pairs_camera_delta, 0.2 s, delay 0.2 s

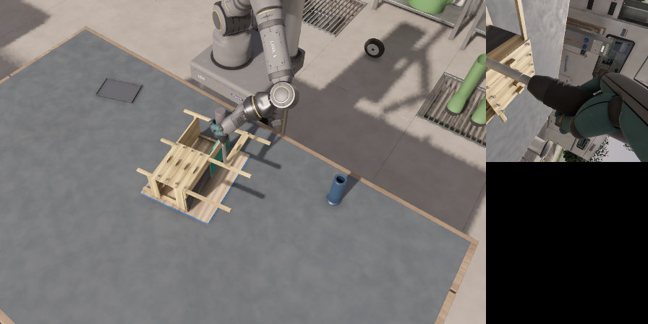R -77 -103 1150, -65 -10 75, -61 66 -44, 0, tips 13 40 102, 18 46 102, 3 36 103. Base. Camera 1138, 1 -59 -81

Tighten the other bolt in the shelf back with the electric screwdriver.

position x=+0 y=+3 z=+4 rotation rx=-0.1 ry=+0.1 rz=-0.1 grip=+1 thumb thumb_x=+1 thumb_y=+13 thumb_z=-6 index index_x=-1 index_y=-9 index_z=-5 middle middle_x=+0 middle_y=-1 middle_z=+0 | base forward=+0 left=+0 turn_left=+0.0
